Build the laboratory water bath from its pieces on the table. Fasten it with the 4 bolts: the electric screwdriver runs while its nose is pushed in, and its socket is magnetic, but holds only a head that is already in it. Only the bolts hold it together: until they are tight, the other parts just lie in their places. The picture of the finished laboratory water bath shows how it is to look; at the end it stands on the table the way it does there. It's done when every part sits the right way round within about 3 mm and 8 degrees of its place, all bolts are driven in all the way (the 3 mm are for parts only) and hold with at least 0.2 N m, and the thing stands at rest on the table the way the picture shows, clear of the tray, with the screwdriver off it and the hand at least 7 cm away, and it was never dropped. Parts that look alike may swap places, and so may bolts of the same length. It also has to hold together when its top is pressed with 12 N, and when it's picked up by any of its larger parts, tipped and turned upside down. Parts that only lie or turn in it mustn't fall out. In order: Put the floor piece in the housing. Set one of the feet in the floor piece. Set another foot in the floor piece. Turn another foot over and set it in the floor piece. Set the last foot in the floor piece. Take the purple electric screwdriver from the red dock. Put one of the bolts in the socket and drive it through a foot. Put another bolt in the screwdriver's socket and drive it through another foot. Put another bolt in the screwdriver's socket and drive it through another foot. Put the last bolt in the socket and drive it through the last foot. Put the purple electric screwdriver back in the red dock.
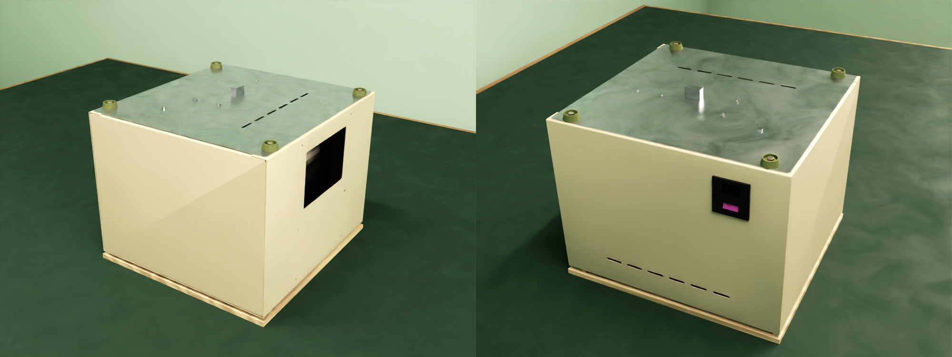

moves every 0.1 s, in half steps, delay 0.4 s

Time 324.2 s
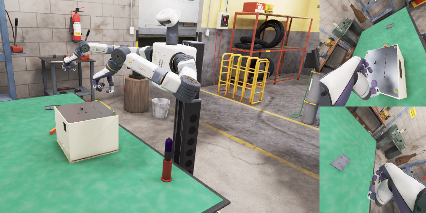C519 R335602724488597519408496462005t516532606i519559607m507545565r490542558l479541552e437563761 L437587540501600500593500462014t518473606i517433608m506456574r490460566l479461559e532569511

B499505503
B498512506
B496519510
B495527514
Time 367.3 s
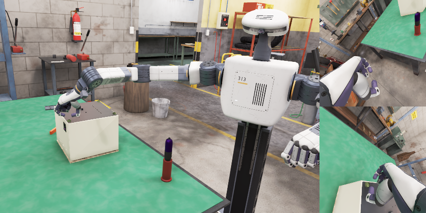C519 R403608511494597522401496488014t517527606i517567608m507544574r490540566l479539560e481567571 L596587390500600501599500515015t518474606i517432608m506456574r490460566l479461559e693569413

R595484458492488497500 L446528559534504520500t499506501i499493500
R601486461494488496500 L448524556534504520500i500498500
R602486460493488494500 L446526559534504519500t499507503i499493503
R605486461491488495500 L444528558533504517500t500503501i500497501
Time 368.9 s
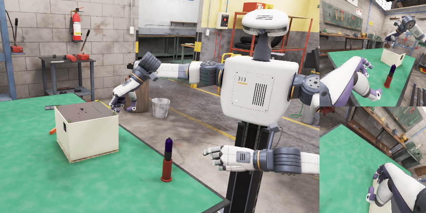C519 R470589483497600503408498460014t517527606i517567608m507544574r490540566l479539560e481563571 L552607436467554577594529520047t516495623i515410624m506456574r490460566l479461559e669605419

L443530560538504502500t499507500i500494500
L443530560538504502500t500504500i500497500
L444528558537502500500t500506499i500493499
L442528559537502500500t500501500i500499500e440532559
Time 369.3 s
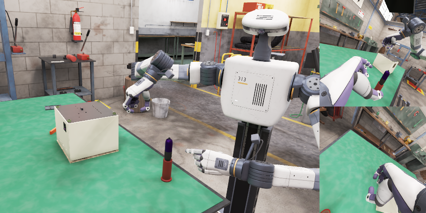C519 R482587478500600501410500456014t517527606i517567608m507544574r490540566l479539560e479564564 L539612450468528591593526525058t515503625i515403626m506456574r490460566l479461559e654618429

L448524552533502497500t500504499i500496499
L460518540525502498500
L478512524514502498500
hold
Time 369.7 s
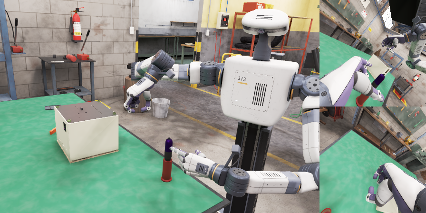C519 R482587477500600501411500455014t517527606i517567608m507544574r490540566l479539560e479564564 L527617462471503596594520528067t515509624i515397625m506456574r490460566l479461559e642627442

hold
hold
hold
hold
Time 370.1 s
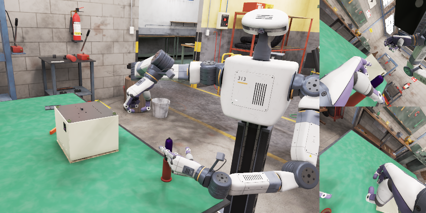C519 R482587478500600500411500455014t517527606i517567608m507544574r490540566l479539560e479564564 L520620469472489595594515529071t515512623i515396624m506456574r490460566l479461559e636629448

Li501498499m500500501
Li502498500m499499512r500501505l500500501
Li504498500m498486535r499501523l501502514
Li505498500m498463547r497477549l499491538
Li504499500m499443537r498446549l493459547
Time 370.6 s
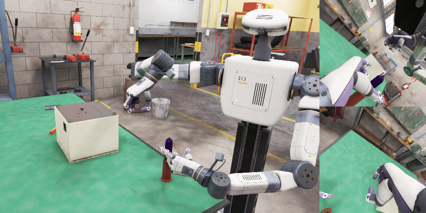C519 R482587478500600500411500455014t517527606i517567608m507544574r490540566l479539560e479564564 L520620470472489595595515529071t515512623i515396624m506456574r490460566l479461559e636629448

Lm500458516r498436529l492436527
Lm500475501l492446505
Lm500488499r500481498l499474494
Lr500493499l501491496
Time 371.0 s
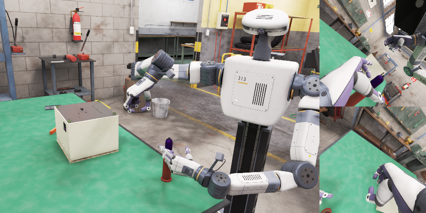C519 R482587478500600500411500455014t517527606i517567608m507544574r490540566l479539560e479564564 L520620469472489595595515529088t515512623i520395624m504423623r488439616l478452599e636629448

Ll501496498
hold
hold
hold
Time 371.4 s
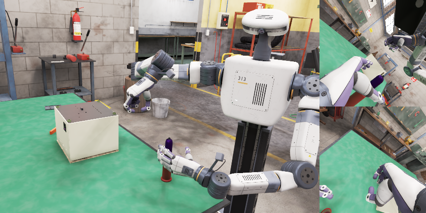C519 R482587478500600500411500455014t517527606i517567608m507544574r490540566l479539560e479564564 L520620469472489595595515529096t515512623i521394624m504396625r487396622l471399604e636629448

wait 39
L496502510
L491502532
L485504554
L479504569
L475504575
L477506575
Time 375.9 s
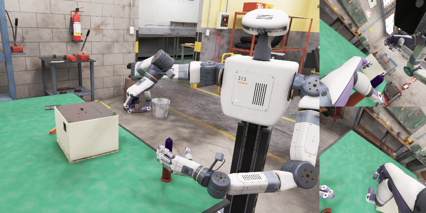C519 R482587477500600501411500455014t517527606i517567608m507544574r490540566l479539560e479564564 L519620472472489595595515529096t515512623i521394624m504394625r487393622l472396602e636630449

L481504564e487508525
L486502551
L490500534
L492500527
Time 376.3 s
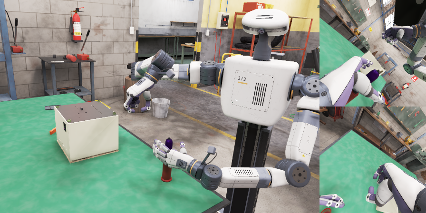C519 R482587478500600500411500455014t517527606i517567608m507544574r490540566l479539560e479564564 L515621486473489595595515529096t515512623i521394624m504394625r487393622l472396602e632632455

L494500518
hold
L499500503
hold
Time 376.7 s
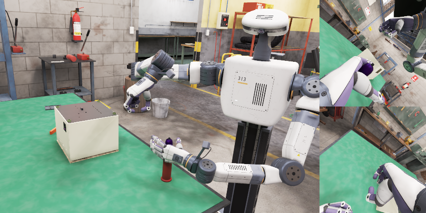C519 R482587478500600500411500455014t517527606i517567608m507544574r490540566l479539560e479564564 L513621494472489595595515529096t515512623i521394624m504394625r487393622l472396602e630633459

hold
L501500502
Lt501498501i500505502m500501500
Lt506483504i500535501m500515500r500507501l500501501
